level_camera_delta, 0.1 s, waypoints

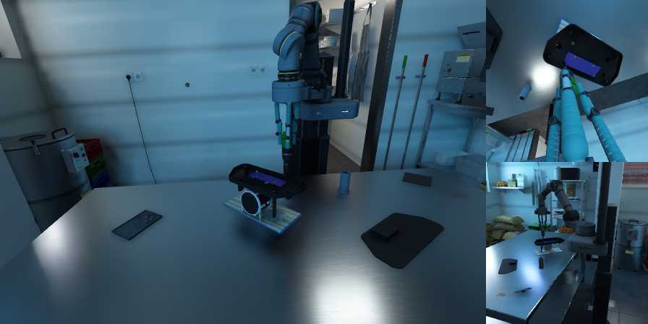R 139 240 764, 1 100 3, -91 2 -42, 35. Base. Camera 512, -2 37 93, 100 5 0

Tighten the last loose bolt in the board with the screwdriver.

R499505502501500500465 B500501500
